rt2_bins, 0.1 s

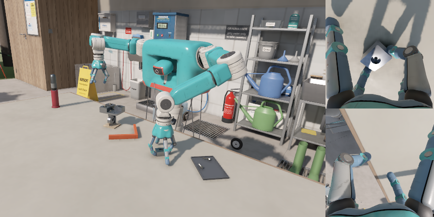R 393 -249 179, 0 0 -100, 57 -82 0, 46, tips 0 -30 123, 96 0 109, 0 30 123, -96 0 109. L 465 391 14, 0 0 -100, -88 47 0, 40, tips 0 26 123, 85 0 117, 0 -28 123, -84 0 118. Base. Camera 1041 986 470, -66 -69 -31, -73 68 6

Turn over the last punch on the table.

0 128 128 128 128 128 128 163 128 128 128 128 128 128 128 128 128 128 128 128 128 128 128 128 128 128 203 128 131 129 128 128 128 128 124 129 129 128 129 128 128 128
